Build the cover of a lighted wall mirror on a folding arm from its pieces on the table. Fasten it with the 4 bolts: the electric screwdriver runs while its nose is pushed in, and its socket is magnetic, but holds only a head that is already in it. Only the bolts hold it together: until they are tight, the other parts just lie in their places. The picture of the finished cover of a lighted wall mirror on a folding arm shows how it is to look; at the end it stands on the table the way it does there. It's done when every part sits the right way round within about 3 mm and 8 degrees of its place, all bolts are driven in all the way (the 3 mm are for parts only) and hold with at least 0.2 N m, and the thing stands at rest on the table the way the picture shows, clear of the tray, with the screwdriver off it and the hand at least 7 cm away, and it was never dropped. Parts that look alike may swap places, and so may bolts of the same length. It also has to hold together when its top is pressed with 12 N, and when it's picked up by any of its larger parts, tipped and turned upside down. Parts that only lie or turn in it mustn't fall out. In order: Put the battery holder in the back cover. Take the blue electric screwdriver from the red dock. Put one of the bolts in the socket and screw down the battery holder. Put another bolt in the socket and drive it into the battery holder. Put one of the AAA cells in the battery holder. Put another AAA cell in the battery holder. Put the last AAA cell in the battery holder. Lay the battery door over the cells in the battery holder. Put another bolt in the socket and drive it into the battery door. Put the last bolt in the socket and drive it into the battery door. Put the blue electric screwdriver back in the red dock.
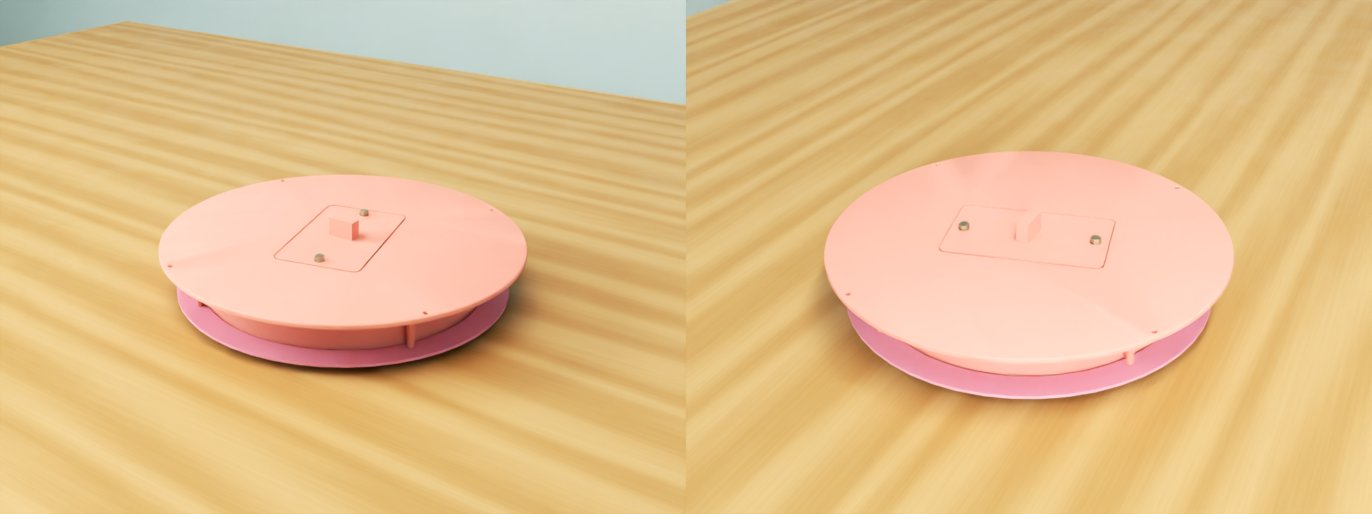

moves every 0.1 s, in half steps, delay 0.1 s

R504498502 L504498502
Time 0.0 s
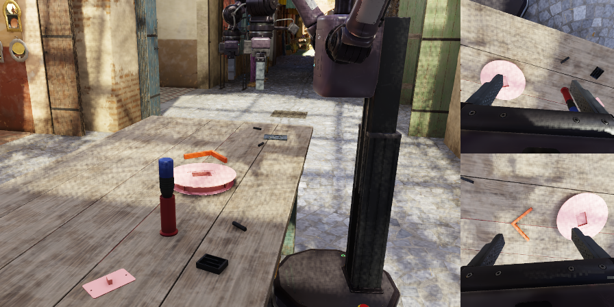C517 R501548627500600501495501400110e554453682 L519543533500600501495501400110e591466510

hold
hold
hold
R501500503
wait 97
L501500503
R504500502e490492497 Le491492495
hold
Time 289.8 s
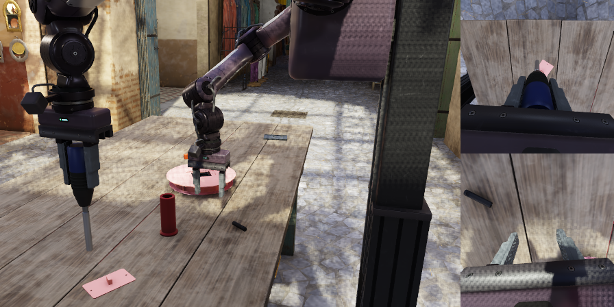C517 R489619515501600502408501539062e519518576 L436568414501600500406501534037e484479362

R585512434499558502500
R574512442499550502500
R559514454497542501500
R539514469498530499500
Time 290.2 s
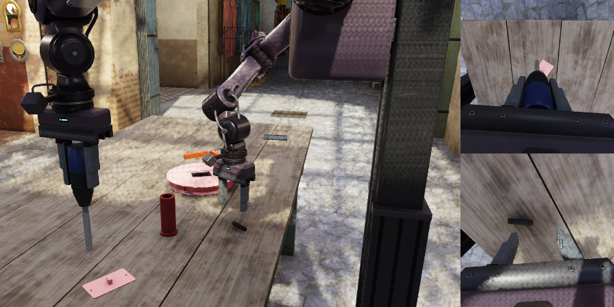C517 R504622502501600500430501571062e522527571 L436569414501600500406501534037e484479362

R523512483500516500500
R510506494500508500500
hold
R504500502
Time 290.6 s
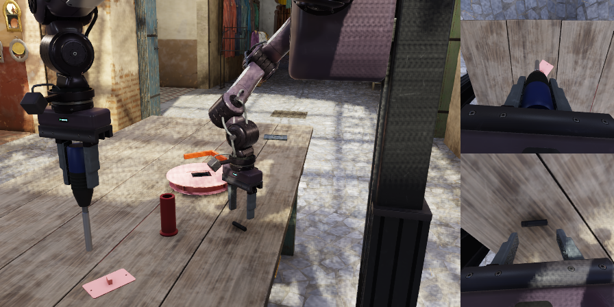C517 R507624500501600500436501577062e523530570 L436569414501600500406501534037e484479362

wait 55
R502500501500500500460
R501502498499500502460
R500506496499500502460
R498510492
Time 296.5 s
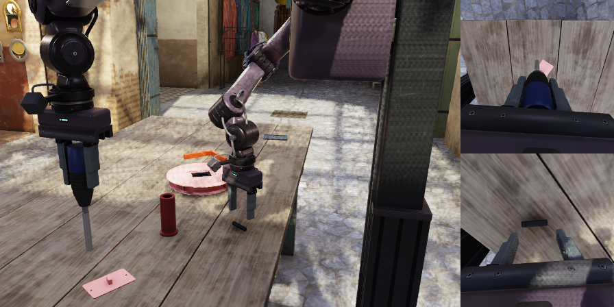C517 R507624500501600500436501577053e523530569 L436569414501600500406501534037e484479362

R494512490500500500462
R493512492
R495512493
R497512494
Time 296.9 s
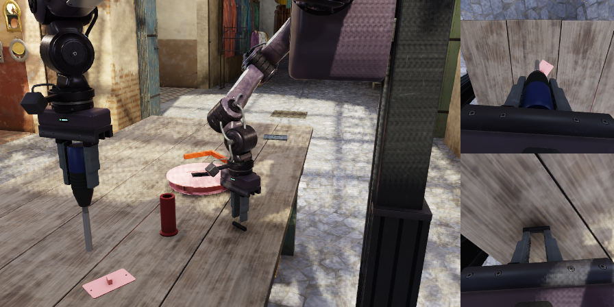C517 R505627497501600500436501577022e522532567 L436569414501600500406501534037e484479362

R498512495
R499510497
R500508500
hold
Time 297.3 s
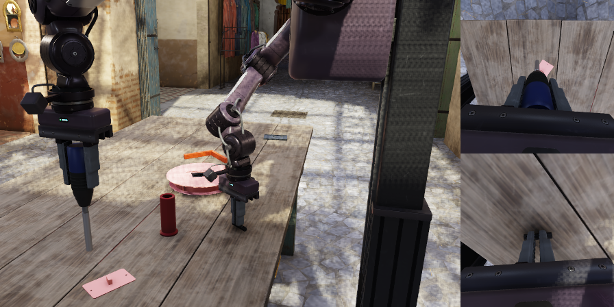C517 R504630496501600500436501577007e522532565 L436569414501600500406501534037e484479362

hold
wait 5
R504502502
hold
R504504505
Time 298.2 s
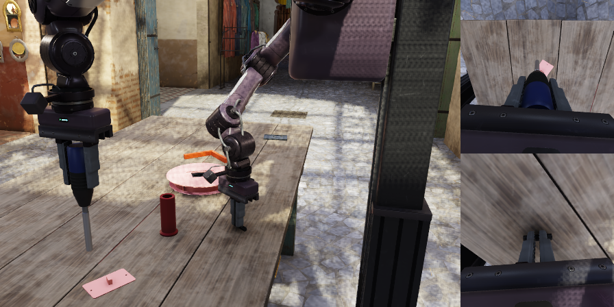C517 R504630496501600500436501577007e522532565 L436569414501600500406501534037e484479362

R508504506
R512502511
R512502511
R512502511
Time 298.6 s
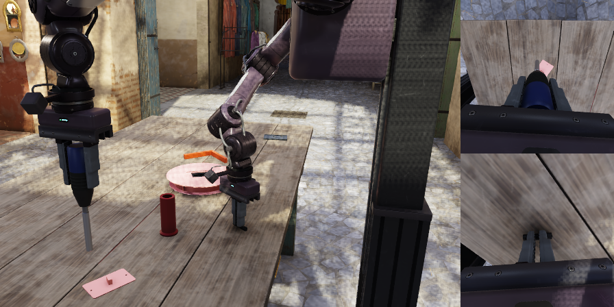C517 R505630497501600500436501577006e523532567 L436569414501600500406501534037e484479362

R514502512
R514502512
R512502511
R510502507
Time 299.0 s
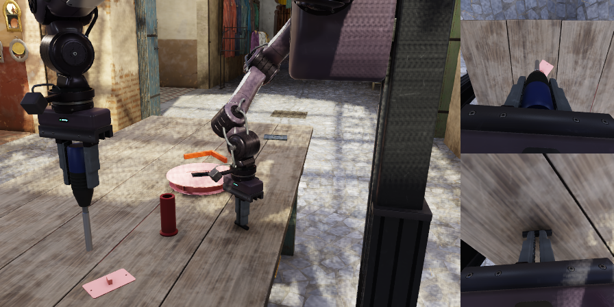C517 R508630499501600500436501577006e524532569 L436569414501600500406501534037e484479362

hold
hold
hold
hold
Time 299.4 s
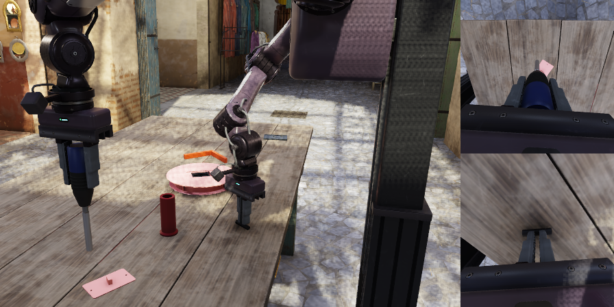C517 R508630500501600500436501577006e525532569 L436569414501600500406501534037e484479362

hold
hold
R502500501
R502496501
R502492501500500500540
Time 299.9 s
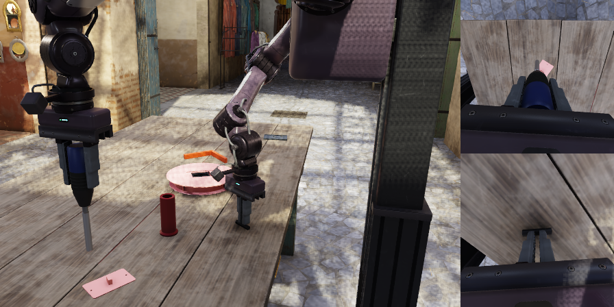C517 R508630500501600500436501577007e525532569 L436569414501600500406501534037e484479362

R500486500500500500540
R500484500500500500540
R500484500500500500540
R499484497500500500540
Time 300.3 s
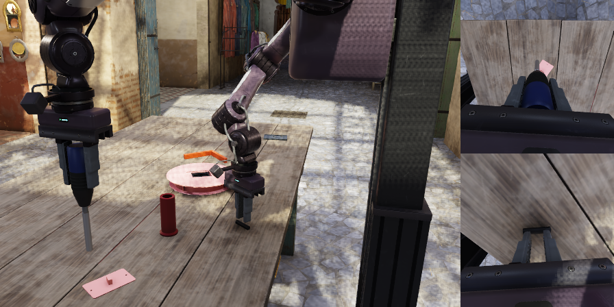C517 R508627500501600500436501577034e524531569 L436569414501600500406501534037e484479362

R498486499500500500528
R498490499
hold
hold
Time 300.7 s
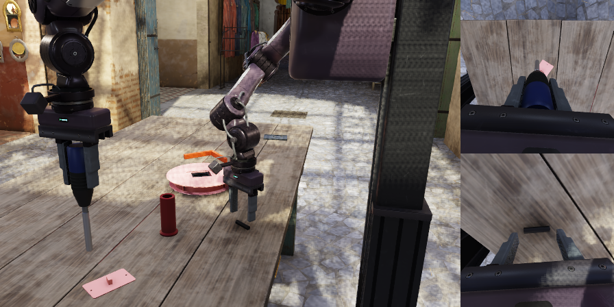C517 R507625499501600500436501577062e523530569 L436569414501600500406501534037e484479362

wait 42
R504502502499500502500
R504508502
R505514503499500502500
R504518502498502504500
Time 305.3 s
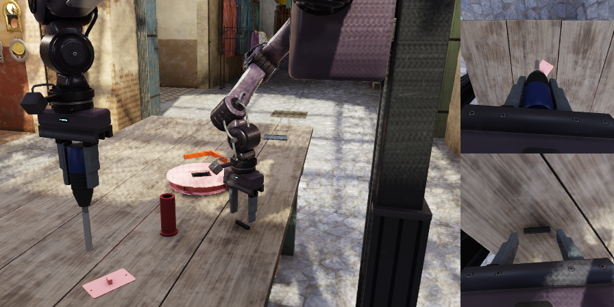C517 R507626499500600500436501577062e524531569 L436569414501600500406501534037e484479362

R504518502
R502514501
R503510499
R503508499
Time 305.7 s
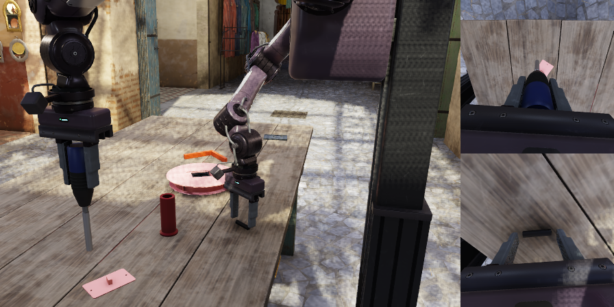C517 R507630499499600499437500577062e525532569 L436569414501600500406501534037e484479362

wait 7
R504500502500500500480
hold
hold
R502498501
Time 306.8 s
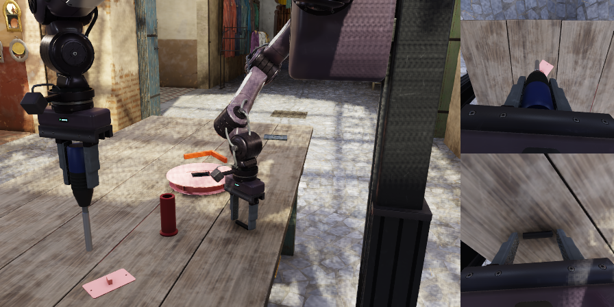C517 R508631499499600499437500577062e525532569 L436569414501600500406501534037e484479362

hold
hold
hold
R502496501
R502492501
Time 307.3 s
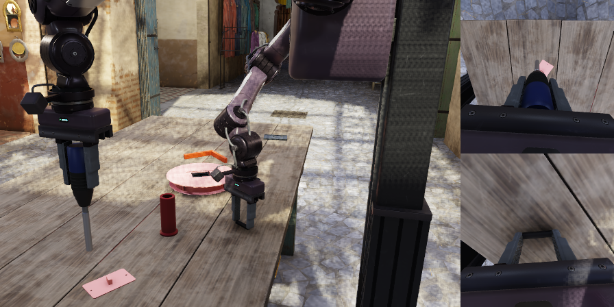C517 R508631499499600499437500577047e525532569 L436569414501600500406501534037e484479362

R501488503
R501484503
R501486503
hold
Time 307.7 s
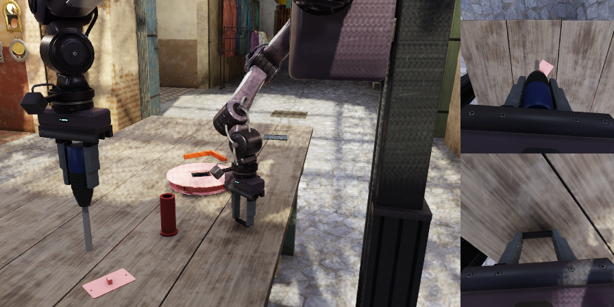C517 R507628499499600499437500577047e525531570 L436569414501600500406501534037e484479362

hold
hold
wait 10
R502496501
R500488504500498500500
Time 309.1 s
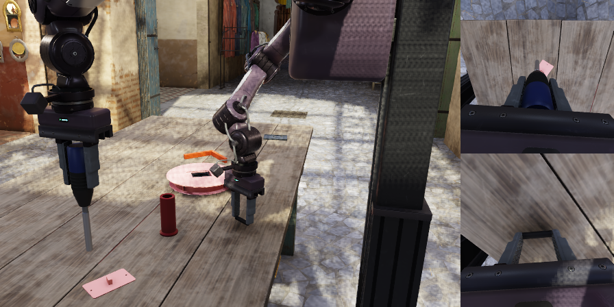C517 R507627499499600499437500577047e525531570 L436569414501600500406501534037e484479362

R498474512500494500500
R492460523500490500500
R487450536500486500500
R479450552500480500500
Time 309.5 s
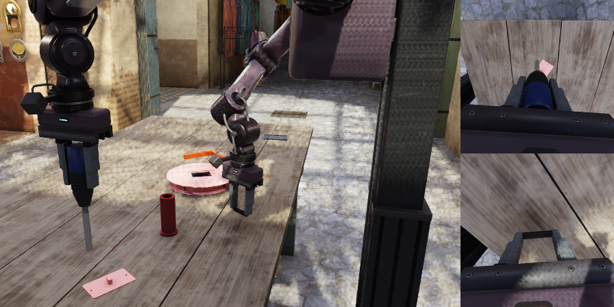C517 R505619504499600499431500573047e524526574 L436569414501600500406501534037e484479362

R471460566500474500500
R466476577500470500500
R464488585500468500500
R464496589501466498500
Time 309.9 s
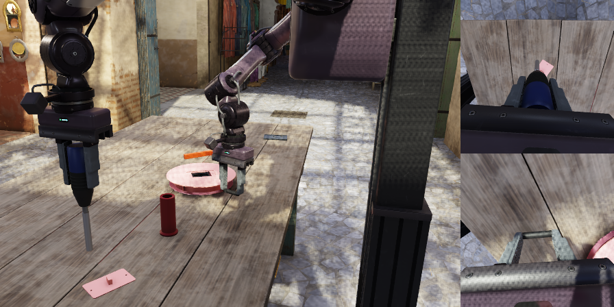C517 R498613520500600499417500556047e528516585 L436569414501600500406501534037e484479362

R463498591500464500500
R461500590500464500500
R461500590500466500500
R464500589500466500500
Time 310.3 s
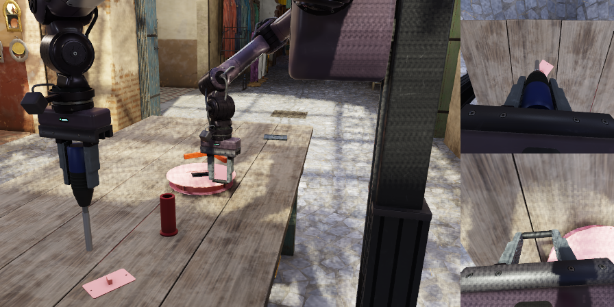C517 R490614540501600499405501532047e533508591 L436569414501600500406501534037e484479362

R464498589502464501500
R463496591502464501500
R460498592500464500500
R462500593500464500500
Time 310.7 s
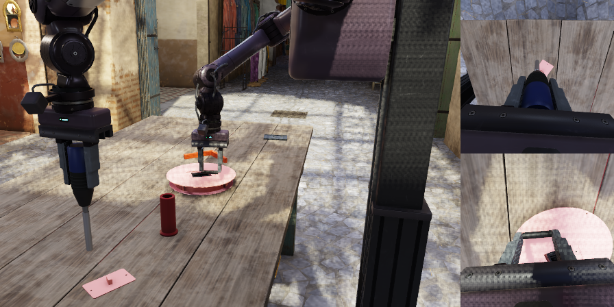C517 R481613560501600499400501505047e535504593 L436568414501600500406501534037e484479362

R466502584502466501500
R473504567502474501500e472476494
R479504552500480500500e450452487
R483502541502484501500e448450483
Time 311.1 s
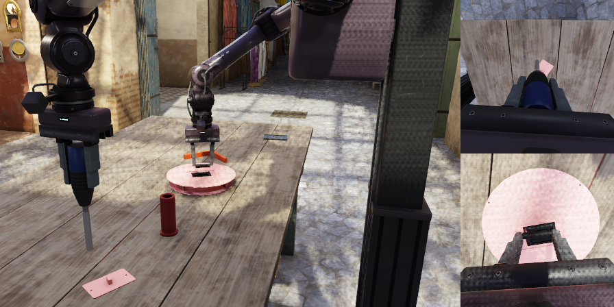C517 R475615576501600499401501484047e530497593 L436568414501600499406501534037e484479362

R488502530502488501500e459466483
R498502517
R501498507
hold
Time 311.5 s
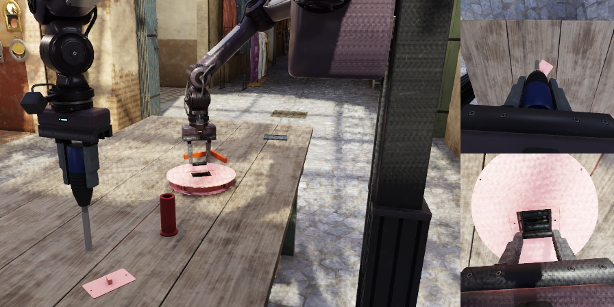C517 R473615580501600500402501479047e526492591 L436569414501600500406501534037e484478362

hold
hold
R503500499
hold
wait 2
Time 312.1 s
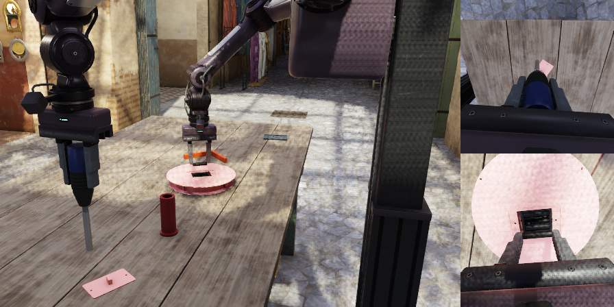C517 R473615580501600500402501479047e526493591 L436568414501600500406501534037e484478362

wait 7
R504502497499498502500
R504512493499498506500
R504524488497500510500
R505530487496500512500
R506528489499500511500
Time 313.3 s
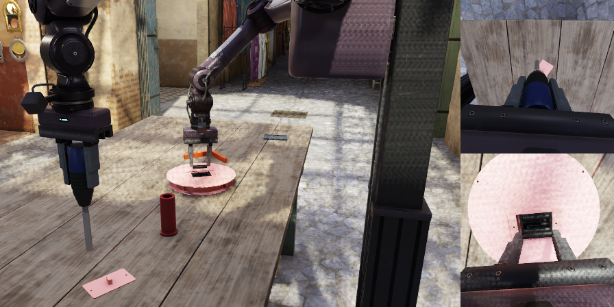C517 R473619578496600499403496478047e527495592 L436568414501600500406501534037e484478362

R506518494499500506500
R504508497499500502500
R504504500501500498500
R504504502501500494500
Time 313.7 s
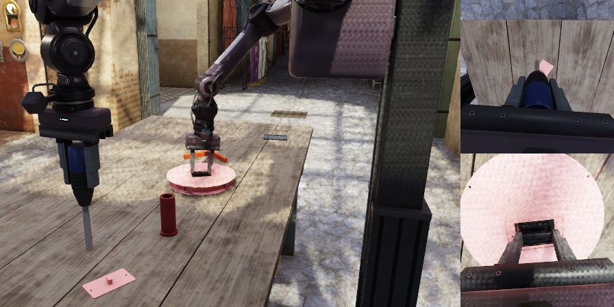C517 R474623577493600498403492478047e527496591 L436568414501600500406501534037e484478362

R502504501503500490500
R503504499503500490500
R503504499501500494500
R504502502500500496500
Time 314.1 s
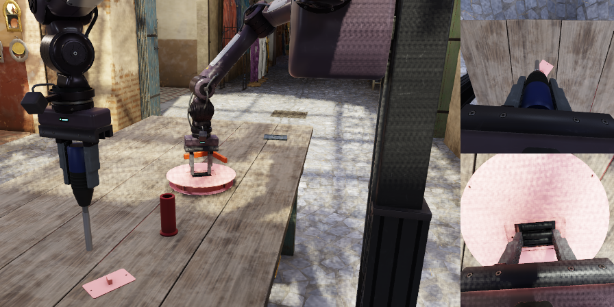C517 R474624577499600500402499478047e524497589 L436569414501600500406501534037e484478362

hold
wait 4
R504500500500500500514
R504500500500500500507
hold
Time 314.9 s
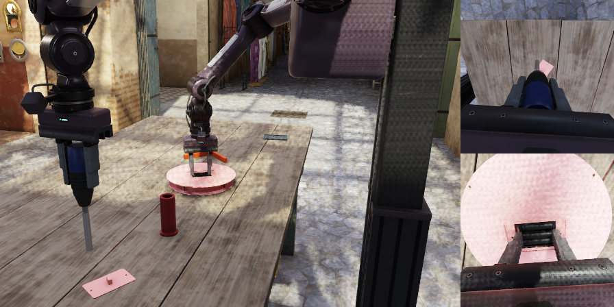C517 R474624577500600500402500478047e523498588 L436569414501600500406501534037e484478362

hold
R504498502502500501462
R500494509510500503500
R494490515520500504500
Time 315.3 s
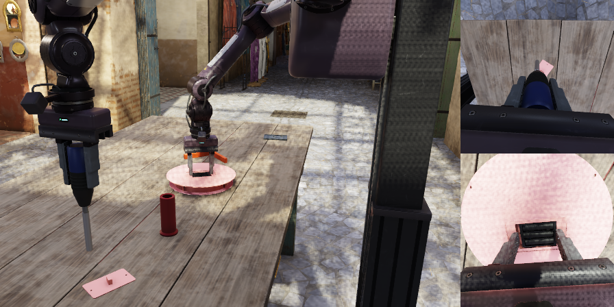C517 R474624578500600501402500478044e523497589 L436569414501600500406501534037e484478362

R497492510530500507500e475494487
R501498503534500509500
R501502498529500509500
R501506498522500505500
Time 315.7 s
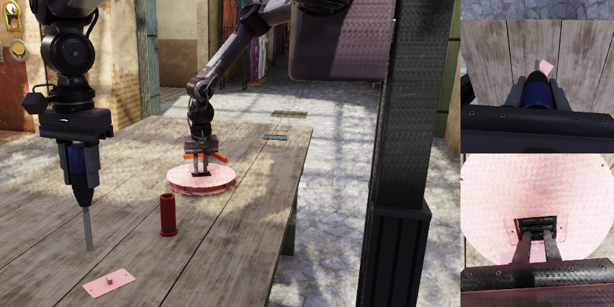C517 R473623580495597523402500478020e519497586 L436569414501600500406501534037e484479362

R503508499512500502500
R501506498
R502506501
R500506504
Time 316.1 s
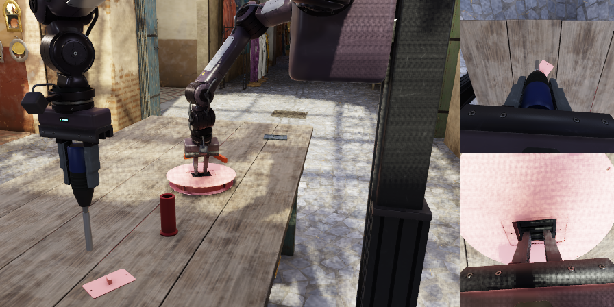C517 R473624579494595531402501478020e517498584 L436568414501600500406501534037e484479362

R501504503
hold
R502500501
R502494501496500500540
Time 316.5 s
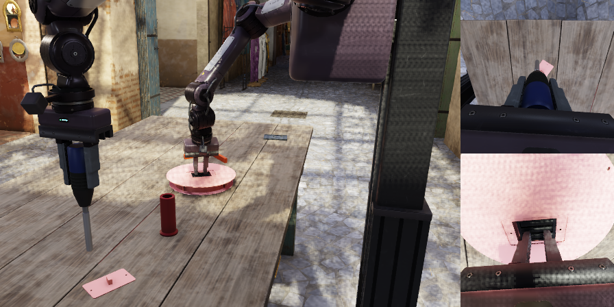C517 R473624580494595531402501478020e517498584 L436569414501600500406501534037e484479362

R503480499483500498540
R503466499472500494540
R504462502465500493540
R504466505465500493540
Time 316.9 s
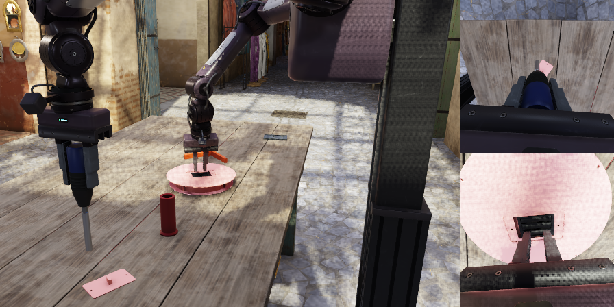C517 R473619579497599516402501478020e523493589 L436569414501600500406501534037e484479362

R503480504478500495535
R500492500
hold
hold
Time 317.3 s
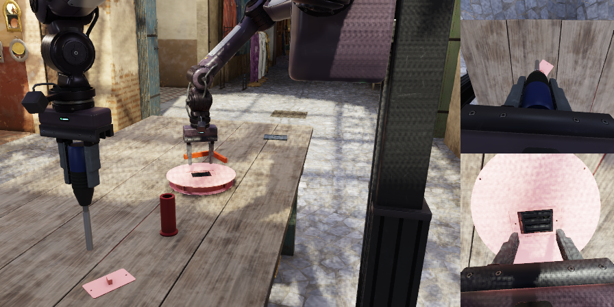C517 R473616580500600503402500478060e525492591 L436568414501600500406501534037e484479362

hold
hold
hold
hold
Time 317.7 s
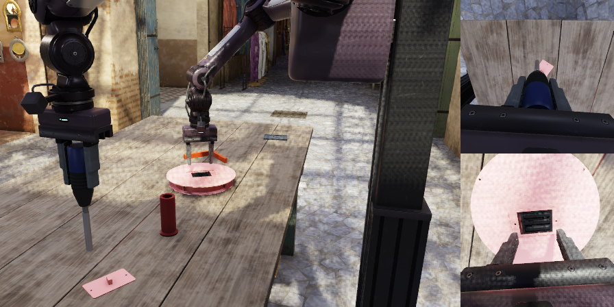C517 R473616580500600503402500478062e525492591 L436568414501600500406501534037e484479362

hold
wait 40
B500500502
B500500509
B500501521
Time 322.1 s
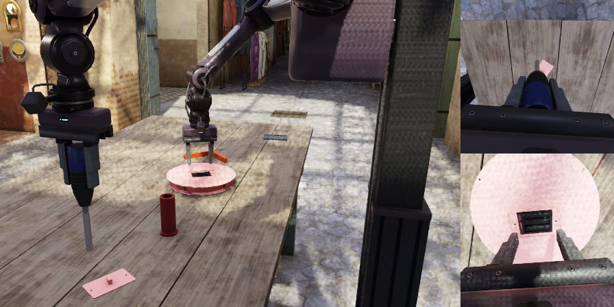C517 R472616579500600503403500477062e524492591 L437568413501600499405501533037e485479361

B501502533
B501502544
B501502554
B500502562
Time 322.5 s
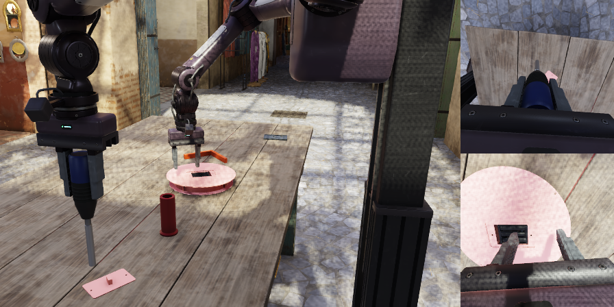C517 R458616565499600503406500465062e508492583 L444569396501600500402501520037e499479351

B500503568
B501503572
B501503575
B501503577
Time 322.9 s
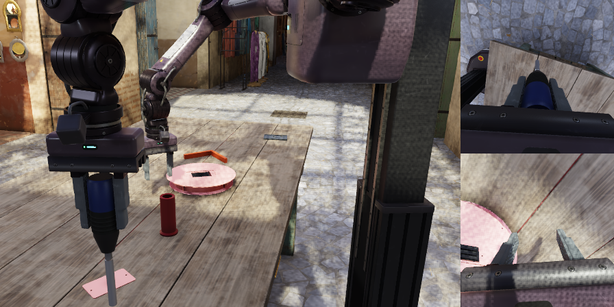C517 R439616538498600503416500445062e483492567 L463568370501600500400501498037e526479338

B501503575
B501503571
L504496502 B501502565
B500502558
